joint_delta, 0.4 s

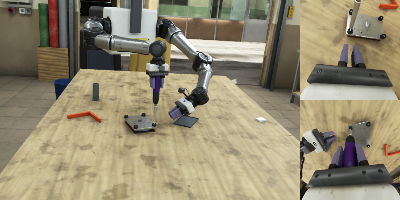R joints 87 19 -90 75 -94 86 -122, 620 -72 238, 5 1 -100, -4 -100 -1, 32. L joints 63 20 -86 55 -45 51 -88, 621 27 78, -3 -85 -53, -100 3 0, 13. Torso joints 345. Base. Camera 1943 -690 633, -87 39 -31, 39 92 6

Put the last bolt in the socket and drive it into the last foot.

R497500499500498498500468 L500499500499500501500500 B500500500
